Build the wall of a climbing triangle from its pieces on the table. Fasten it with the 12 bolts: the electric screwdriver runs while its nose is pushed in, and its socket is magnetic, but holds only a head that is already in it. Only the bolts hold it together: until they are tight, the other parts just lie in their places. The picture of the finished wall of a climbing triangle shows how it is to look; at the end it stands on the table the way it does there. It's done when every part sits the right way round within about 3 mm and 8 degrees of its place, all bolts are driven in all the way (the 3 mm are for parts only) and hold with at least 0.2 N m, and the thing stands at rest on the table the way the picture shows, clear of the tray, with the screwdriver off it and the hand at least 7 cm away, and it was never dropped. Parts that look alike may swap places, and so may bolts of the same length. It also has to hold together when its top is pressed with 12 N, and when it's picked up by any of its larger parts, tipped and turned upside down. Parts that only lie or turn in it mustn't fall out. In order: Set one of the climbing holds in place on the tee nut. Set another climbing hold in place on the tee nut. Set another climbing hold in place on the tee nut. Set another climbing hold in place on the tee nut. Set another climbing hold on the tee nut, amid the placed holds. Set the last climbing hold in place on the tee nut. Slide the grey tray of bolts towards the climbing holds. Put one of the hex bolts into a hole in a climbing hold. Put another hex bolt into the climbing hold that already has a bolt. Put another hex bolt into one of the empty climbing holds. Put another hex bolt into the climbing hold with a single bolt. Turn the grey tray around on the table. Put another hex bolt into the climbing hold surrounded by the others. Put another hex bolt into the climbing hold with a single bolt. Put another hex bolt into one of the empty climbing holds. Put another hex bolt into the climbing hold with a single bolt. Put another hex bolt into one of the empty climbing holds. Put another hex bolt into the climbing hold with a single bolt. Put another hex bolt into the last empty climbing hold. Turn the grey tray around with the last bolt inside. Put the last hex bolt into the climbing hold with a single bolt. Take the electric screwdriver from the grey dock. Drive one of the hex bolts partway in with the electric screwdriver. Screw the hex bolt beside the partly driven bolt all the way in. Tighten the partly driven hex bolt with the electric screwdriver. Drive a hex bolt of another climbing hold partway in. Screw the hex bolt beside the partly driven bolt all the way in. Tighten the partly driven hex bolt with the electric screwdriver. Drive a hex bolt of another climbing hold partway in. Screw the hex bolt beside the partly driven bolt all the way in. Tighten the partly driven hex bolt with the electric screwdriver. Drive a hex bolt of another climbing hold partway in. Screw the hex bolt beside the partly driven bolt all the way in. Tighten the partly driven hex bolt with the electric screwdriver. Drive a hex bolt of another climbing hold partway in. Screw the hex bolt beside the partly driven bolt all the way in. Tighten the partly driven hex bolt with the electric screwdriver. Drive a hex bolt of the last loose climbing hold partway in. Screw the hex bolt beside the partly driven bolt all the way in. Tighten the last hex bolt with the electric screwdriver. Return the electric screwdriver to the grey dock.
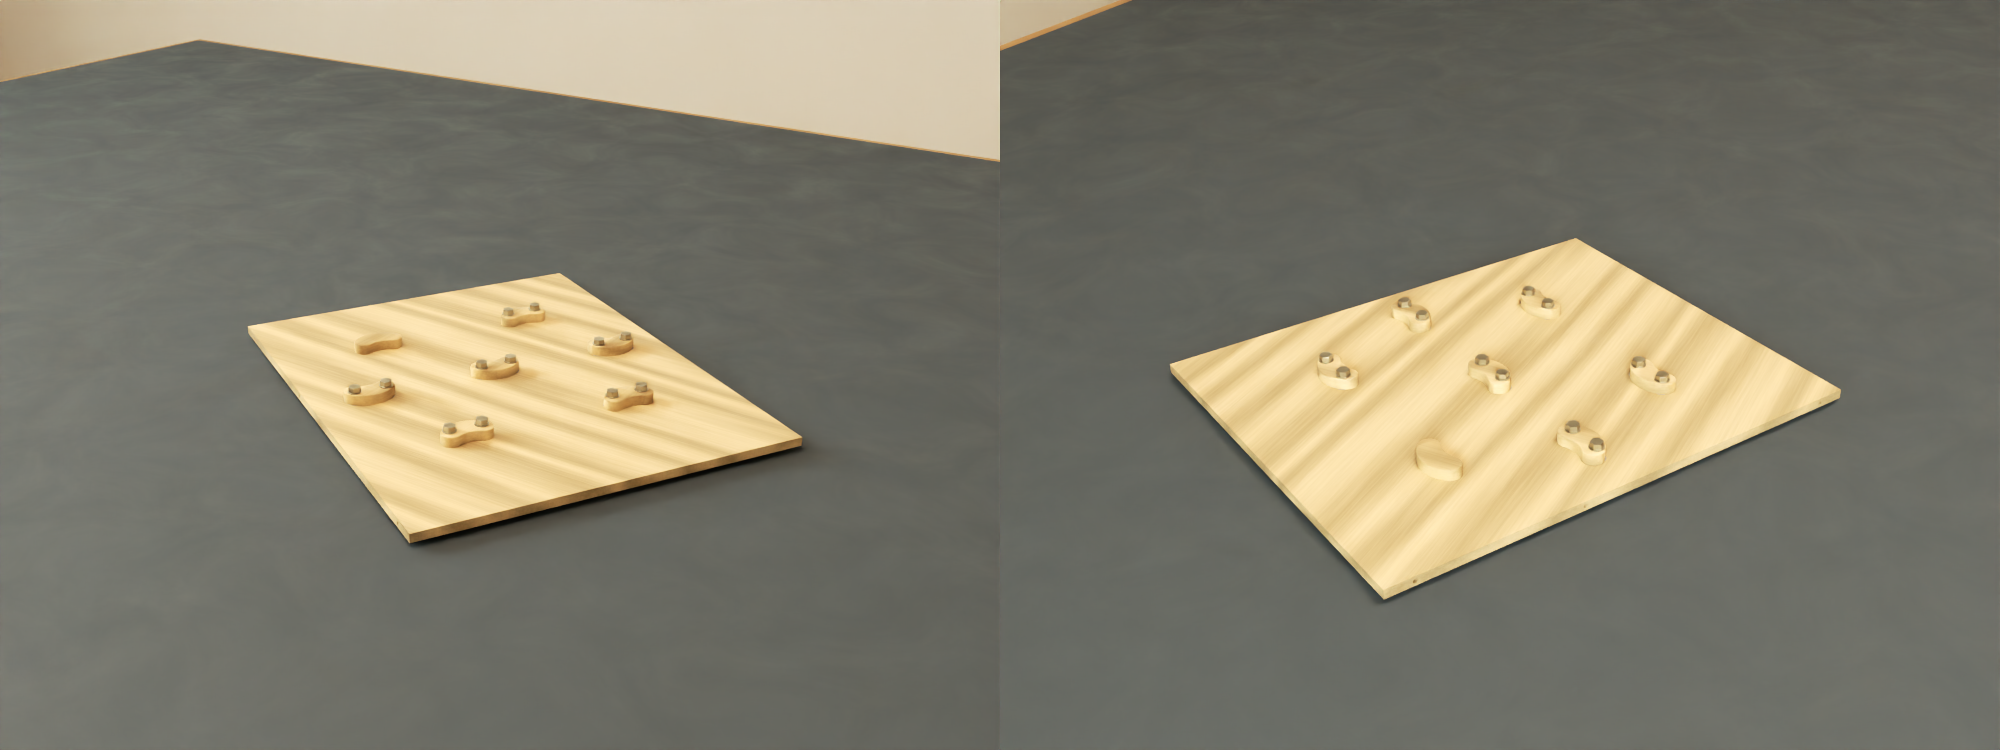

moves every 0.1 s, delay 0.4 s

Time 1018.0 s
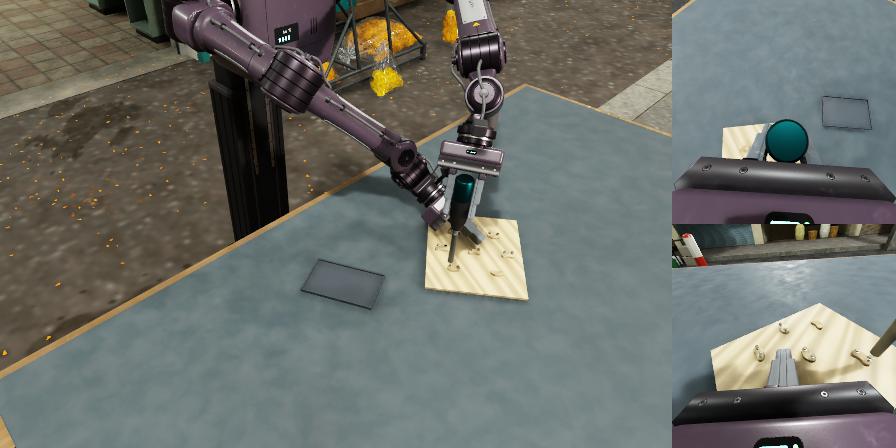C540 R577692464569547445438500422000e479603471 L555656441480582446406500535035e566581552

hold
hold
hold
hold
hold
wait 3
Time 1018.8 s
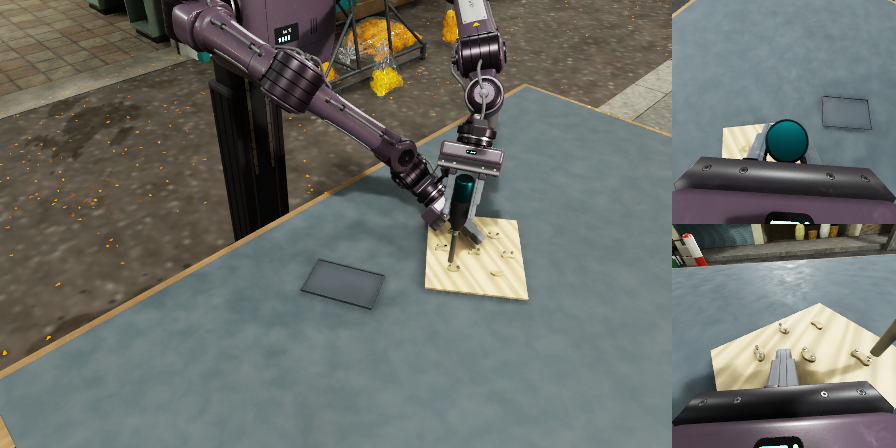C540 R577692464569547445438500422000e479603471 L555656441480582446406500535035e566581552

hold
hold
hold
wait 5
L500500498
L499501496
